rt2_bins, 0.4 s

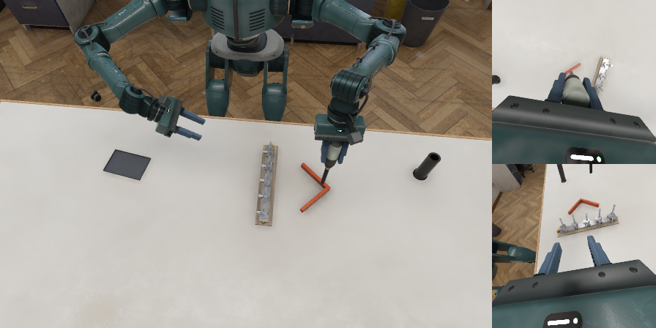R 484 -77 223, -1 85 -53, 100 1 0, 50. L 600 310 303, 26 1 -96, 3 -100 0, 32. Base. Camera 1078 169 1035, -51 -9 -86, -12 99 -3

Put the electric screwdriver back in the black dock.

0 128 128 128 128 128 128 139 101 190 127 128 128 157 255 128 128 128
